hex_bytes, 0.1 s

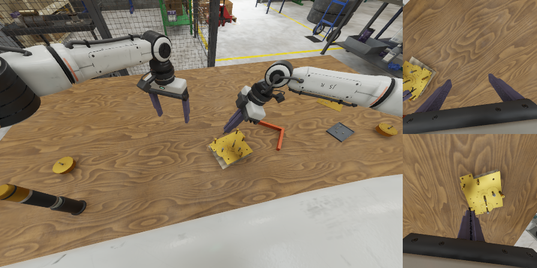R 108 443 350, -40 92 -1, 3 0 -100, 3. L -115 413 392, 0 100 0, -95 0 31, 110. Base. Head -12 54. Camera 552, 0 81 59, 100 0 0

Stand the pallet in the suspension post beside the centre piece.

8377EC84581782C857FFF80080080080080080024B800800800800800
